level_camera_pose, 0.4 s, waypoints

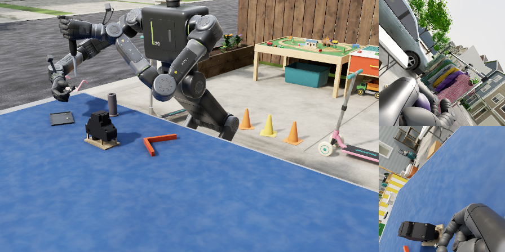R -503 522 1673, 88 5 -47, -46 36 -81, 0, tips 18 40 106, 19 53 107, 7 44 69, -10 41 62, -22 40 55. L -524 227 1672, -89 -11 45, 43 12 89, 0, tips 36 -63 103, 20 -36 69, 5 -35 69, -9 -31 64, -22 -32 59. Base. Camera 1423, 0 38 93, 100 0 0
R374631668588505453454536419000t500500500i500500500m500500500r500500500l500500500 L369557668411489545543512589000t500500500i500500500m500500500r500500500l500500500 B500500500

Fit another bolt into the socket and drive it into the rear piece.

R376628666593495463465525410000t500501499i500499499l501500499 L368558670411490545544512589000t499498499i501490486m500491492r499490490l501492489 B500501500
